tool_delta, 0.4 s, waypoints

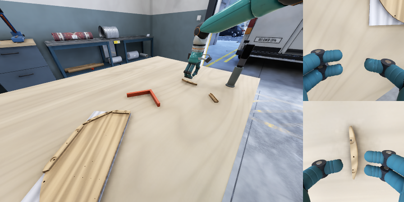R 246 249 592, 1 100 0, -74 0 -67, 29, tips 0 -24 129, 12 23 131, -12 23 131. L -316 138 -20, -1 100 0, 99 1 -17, 30, tips 0 24 129, 12 -23 131, -12 -23 131. Base. Head -45 36. Camera 290, 0 59 81, 100 0 0

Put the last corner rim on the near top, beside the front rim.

R493499529500500500489t500507498i500495498m500495498 L500500500500500500501t500500500i500500500m500500501 B500500500 E503500
